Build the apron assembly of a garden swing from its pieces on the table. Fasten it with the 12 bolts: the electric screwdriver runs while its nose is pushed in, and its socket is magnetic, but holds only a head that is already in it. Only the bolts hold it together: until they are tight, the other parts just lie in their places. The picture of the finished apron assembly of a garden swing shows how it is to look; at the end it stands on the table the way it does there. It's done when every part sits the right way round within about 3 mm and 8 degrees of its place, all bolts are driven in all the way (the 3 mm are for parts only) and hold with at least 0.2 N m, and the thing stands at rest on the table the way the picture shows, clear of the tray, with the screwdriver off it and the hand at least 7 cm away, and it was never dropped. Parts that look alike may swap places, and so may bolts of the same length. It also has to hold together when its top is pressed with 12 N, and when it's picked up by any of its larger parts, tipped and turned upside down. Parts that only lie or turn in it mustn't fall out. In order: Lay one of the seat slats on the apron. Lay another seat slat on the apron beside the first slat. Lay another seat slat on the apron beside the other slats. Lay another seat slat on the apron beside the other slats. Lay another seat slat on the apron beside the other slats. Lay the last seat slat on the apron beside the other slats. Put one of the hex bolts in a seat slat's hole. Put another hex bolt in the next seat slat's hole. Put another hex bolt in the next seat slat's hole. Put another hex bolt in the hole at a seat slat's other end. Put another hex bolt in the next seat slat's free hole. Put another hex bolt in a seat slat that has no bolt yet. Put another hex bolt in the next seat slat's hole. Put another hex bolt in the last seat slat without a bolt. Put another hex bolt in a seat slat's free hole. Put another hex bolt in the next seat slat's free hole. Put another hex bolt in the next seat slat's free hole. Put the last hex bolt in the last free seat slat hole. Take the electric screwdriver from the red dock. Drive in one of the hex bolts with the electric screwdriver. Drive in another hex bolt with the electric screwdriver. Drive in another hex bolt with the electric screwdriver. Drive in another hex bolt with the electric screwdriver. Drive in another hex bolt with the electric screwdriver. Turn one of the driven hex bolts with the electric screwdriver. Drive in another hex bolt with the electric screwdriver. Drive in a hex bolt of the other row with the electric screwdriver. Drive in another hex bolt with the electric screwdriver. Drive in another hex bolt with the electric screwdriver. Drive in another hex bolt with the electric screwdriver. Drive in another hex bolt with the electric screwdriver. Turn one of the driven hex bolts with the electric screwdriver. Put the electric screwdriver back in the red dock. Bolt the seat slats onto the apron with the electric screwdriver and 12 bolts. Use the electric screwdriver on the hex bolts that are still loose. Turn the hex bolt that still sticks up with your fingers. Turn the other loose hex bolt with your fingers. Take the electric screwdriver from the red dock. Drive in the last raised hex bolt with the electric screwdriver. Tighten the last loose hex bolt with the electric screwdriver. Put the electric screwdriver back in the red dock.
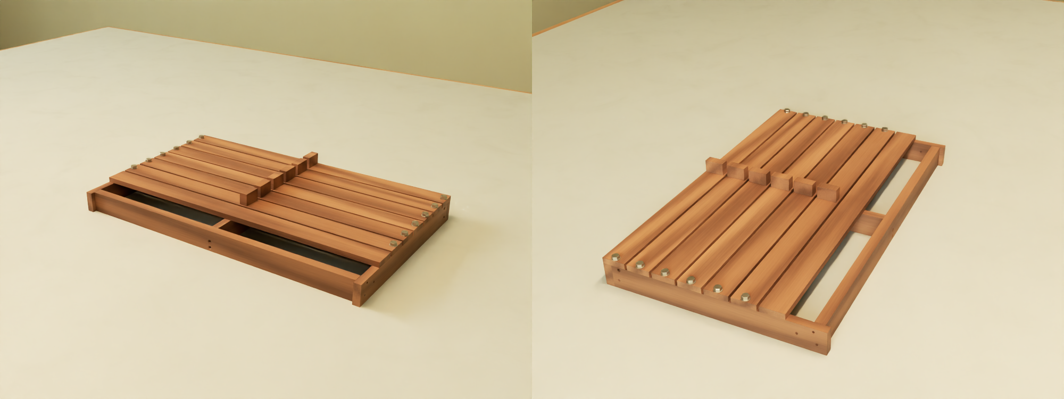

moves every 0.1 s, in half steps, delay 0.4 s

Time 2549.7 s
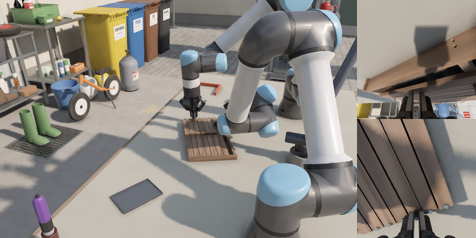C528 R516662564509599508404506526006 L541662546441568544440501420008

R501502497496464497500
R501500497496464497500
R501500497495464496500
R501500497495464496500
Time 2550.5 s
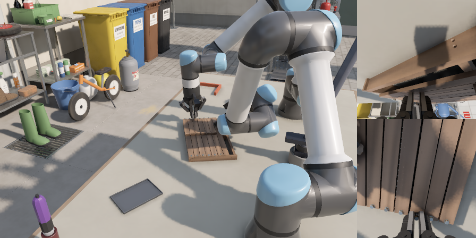C528 R515662564510599509405512472006 L541662546441568544440501420008

R501500497496466497500
R501502497497466495500
R501502497497464495500
R502500499496470497500
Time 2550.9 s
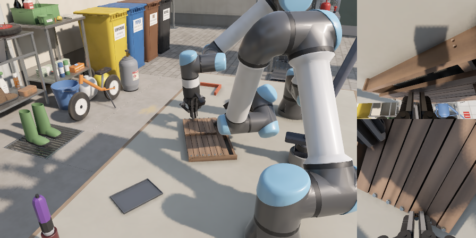C528 R515662564509599508417513446006 L541662546441568544440501420008

R502500499496484497500
hold
hold
hold
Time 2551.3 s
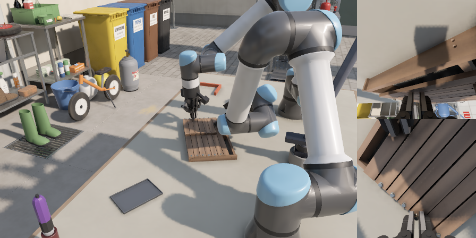C528 R515662564510599509433513427006 L541662546441568544440501420008

hold
hold
hold
hold
